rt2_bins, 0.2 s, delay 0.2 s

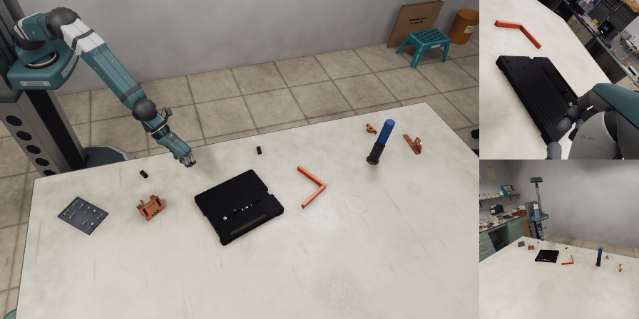R 660 -434 109, 8 -5 -100, 79 -61 9, 7, tips 18 31 107, 18 63 108, 6 44 74. Base. Camera 842 -1206 1047, 1 65 -76, 100 -1 0

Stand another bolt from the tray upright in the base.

0 103 109 123 125 130 121 236 128 128 128 128 128 128 128 128 128 128 128 128
